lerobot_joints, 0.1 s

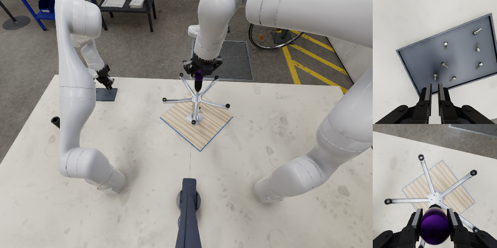R joints 25 11 -30 92 20 63 134, 407 -18 1107, 33 10 -94, 24 -97 -2, 37. L joints 1 52 34 83 -33 55 -120, 589 498 807, 0 0 -100, 31 95 0, 9. Camera -93 4 1570, 51 3 -86, 6 -100 0
{"right_j1.pos": 24.6, "right_j2.pos": 11.0, "right_j3.pos": -29.7, "right_j4.pos": 92.2, "right_j5.pos": 19.7, "right_j6.pos": 63.0, "right_j7.pos": 134.0, "right_grip.pos": 43, "left_j1.pos": 0.8, "left_j2.pos": 52.4, "left_j3.pos": 34.2, "left_j4.pos": 82.9, "left_j5.pos": -33.1, "left_j6.pos": 55.0, "left_j7.pos": -119.8, "left_grip.pos": 11}

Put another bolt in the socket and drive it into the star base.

{"right_j1.pos": 24.6, "right_j2.pos": 10.9, "right_j3.pos": -29.8, "right_j4.pos": 92.1, "right_j5.pos": 19.6, "right_j6.pos": 63.1, "right_j7.pos": 134.1, "right_grip.pos": 31, "left_j1.pos": 0.8, "left_j2.pos": 52.4, "left_j3.pos": 34.2, "left_j4.pos": 82.9, "left_j5.pos": -33.1, "left_j6.pos": 55.0, "left_j7.pos": -119.8, "left_grip.pos": 11}
